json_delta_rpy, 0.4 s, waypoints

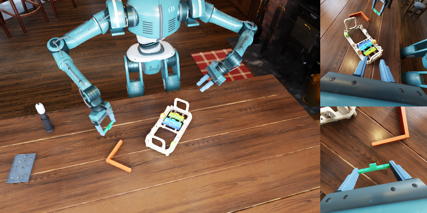R 445 -352 82, 18 20 -96, 76 -65 0, 88. L 416 144 215, 0 -71 -70, -100 0 0, 36. Base. Camera 1286 -341 1074, -66 20 -72, 27 96 2

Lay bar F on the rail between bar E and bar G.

{"right": {"position": {"x": -9.9, "y": 149.0, "z": 35.9}, "rotation": {"roll": 9.3, "pitch": -8.0, "yaw": 16.8}, "grip": 0.71}, "left": {"position": {"x": 0.1, "y": -0.1, "z": -0.9}}, "base": {"forward": 0.0, "left": 0.2, "turn_left": 0.0}}
